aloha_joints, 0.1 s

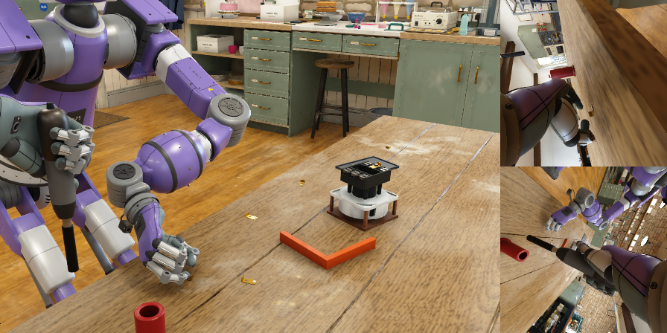R joints 76 59 -7 78 117 -89 -138, 573 -350 1047, 84 40 -38, -48 86 -15, 0, tips 65 96 79, 21 36 81, 5 32 72, -11 30 67. L joints 92 2 -104 96 -11 -81 26, 513 -131 778, 80 36 -47, -41 91 -1, 14, tips 17 -27 106, 17 -68 108, 7 -44 74, -10 -40 66. Torso joints 349. Base. Camera 1017 -684 1254, -54 77 -36, 82 57 0
[1.604, 0.040, -1.820, 1.679, -0.199, -1.417, 0.446, 0.14, 0.017, -0.027, 0.106, 0.017, -0.068, 0.108, 0.007, -0.044, 0.074, -0.010, -0.040, 0.066, 1.323, 1.024, -0.121, 1.368, 2.040, -1.549, -2.407, 0.00, 0.065, 0.096, 0.079, 0.021, 0.036, 0.081, 0.005, 0.032, 0.072, -0.011, 0.030, 0.067, 0.349, 0.000, 0.000, 0.000]

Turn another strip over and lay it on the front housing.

[1.615, 0.041, -1.804, 1.722, -0.176, -1.454, 0.418, 0.15, 0.017, -0.027, 0.106, 0.017, -0.068, 0.108, 0.007, -0.044, 0.074, -0.010, -0.040, 0.065, 1.327, 1.025, -0.124, 1.369, 2.039, -1.551, -2.402, 0.00, 0.064, 0.096, 0.081, 0.021, 0.036, 0.079, 0.005, 0.033, 0.069, -0.011, 0.031, 0.063, 0.349, 0.000, 0.000, 0.000]
